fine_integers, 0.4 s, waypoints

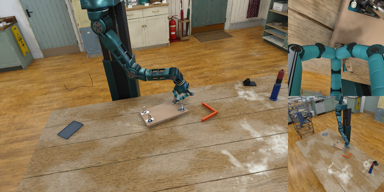R 105 445 45, -13 -16 -98, 26 -96 12, 0, tips 0 -8 136, 7 4 136, -8 4 136. Base. Camera 1237 426 870, -81 -16 -56, -12 99 -11
10523,44511,4486,29656,3824,-2210,7,0,-812,13622,688,397,13602,-775,448,13649,0,0,0

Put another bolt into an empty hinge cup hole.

10523,44537,3888,29656,3826,-2212,0,0,-550,13456,508,309,13497,-566,342,13436,-6,-2,-2
